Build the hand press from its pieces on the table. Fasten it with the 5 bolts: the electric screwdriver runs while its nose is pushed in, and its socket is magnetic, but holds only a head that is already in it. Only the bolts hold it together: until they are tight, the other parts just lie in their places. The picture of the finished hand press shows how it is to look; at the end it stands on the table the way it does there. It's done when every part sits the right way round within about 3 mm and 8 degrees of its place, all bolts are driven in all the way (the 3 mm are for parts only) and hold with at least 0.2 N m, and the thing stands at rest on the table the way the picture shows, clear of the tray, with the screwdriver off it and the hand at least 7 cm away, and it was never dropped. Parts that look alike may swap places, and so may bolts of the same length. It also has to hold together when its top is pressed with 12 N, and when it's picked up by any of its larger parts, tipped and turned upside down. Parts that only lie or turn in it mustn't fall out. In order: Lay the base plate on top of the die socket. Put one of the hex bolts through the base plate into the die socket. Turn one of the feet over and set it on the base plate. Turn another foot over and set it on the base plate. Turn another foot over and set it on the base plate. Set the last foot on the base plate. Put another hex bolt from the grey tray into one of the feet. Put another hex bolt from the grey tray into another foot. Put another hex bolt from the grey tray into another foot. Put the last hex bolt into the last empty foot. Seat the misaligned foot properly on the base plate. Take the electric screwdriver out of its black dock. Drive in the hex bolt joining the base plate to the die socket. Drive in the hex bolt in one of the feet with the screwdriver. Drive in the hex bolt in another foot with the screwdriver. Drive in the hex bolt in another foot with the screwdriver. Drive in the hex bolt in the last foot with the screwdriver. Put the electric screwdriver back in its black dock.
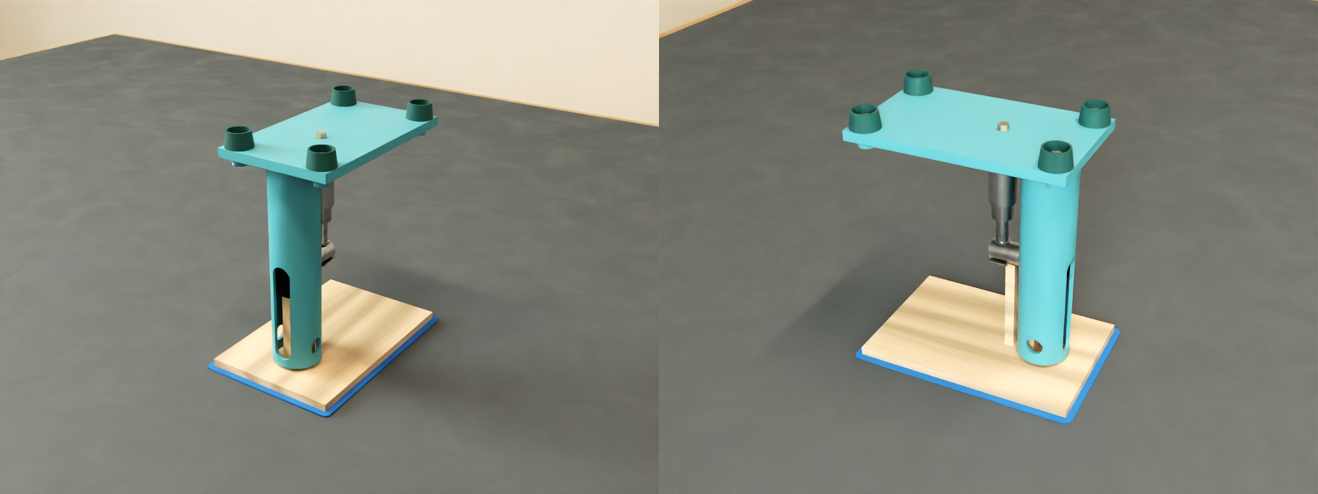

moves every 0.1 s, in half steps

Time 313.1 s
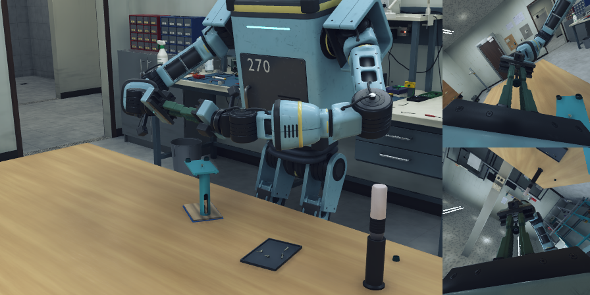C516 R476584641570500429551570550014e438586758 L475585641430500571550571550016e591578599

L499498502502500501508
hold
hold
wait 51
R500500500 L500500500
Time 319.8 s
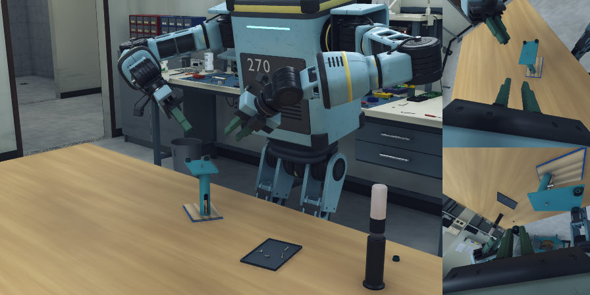C516 R478600645556571457503550587014e428558745 L508596617443569544582551526024e615546592

R512532494535492547500e513434417 L562526469467492454500
R512530494533492546500 L562526469467490454500
R512530494533490546500 L563528470467490454500
R511534496532490547500 L566530470468492453500e482472497
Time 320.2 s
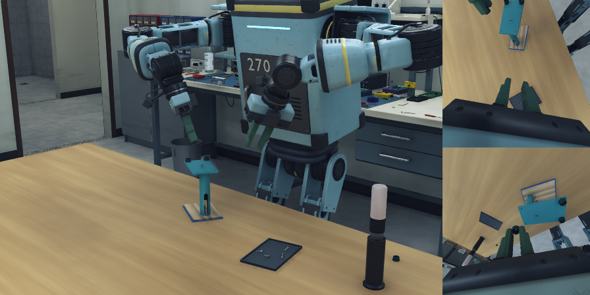C516 R481607644530594481484524596014e433546727 L522602611468592521593527523024e615538592

R509536495530490546500 L572528469470492454500
R508542496529492545500 L575526472473492456500
R504550498520494533500e547492435 L568524477478494463500
R501556498510496520500 L556520483485496473500
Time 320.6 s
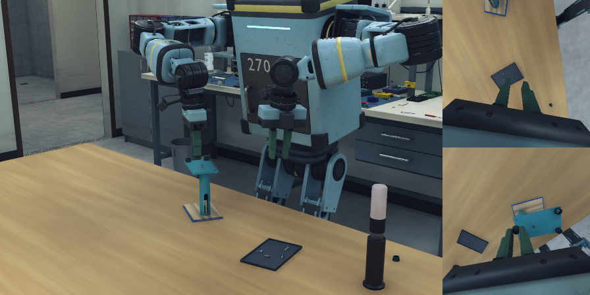C516 R482617643502600499475501597014e443541709 L537608605495600503597504525024e613534592

R499552502504498508500 L532510492491498485500
R502544501 L511504499
R502526501 L502500501500500497500
hold
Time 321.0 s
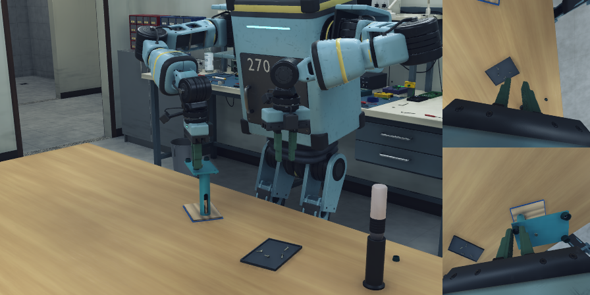C516 R482625644500600500474500597014e446545707 L539609604500600500597500526024e613535592

R500502500
hold
R500500500
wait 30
R498502499
R496506499
